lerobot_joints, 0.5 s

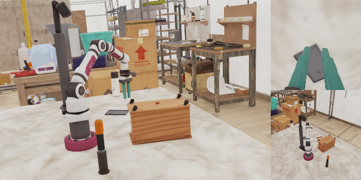R joints -46 44 76 -19 71 -90, 337 357 132, 0 1 -100, -89 -45 0, 22. Camera -60 -1504 608, 23 95 -22, 96 -25 -8
{"j1.pos": -46.4, "j2.pos": 43.7, "j3.pos": 75.7, "j4.pos": -18.8, "j5.pos": 70.8, "j6.pos": -89.8, "grip.pos": 28}

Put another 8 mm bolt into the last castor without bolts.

{"j1.pos": -58.2, "j2.pos": 56.9, "j3.pos": 63.9, "j4.pos": -18.4, "j5.pos": 69.5, "j6.pos": -95.8, "grip.pos": 28}
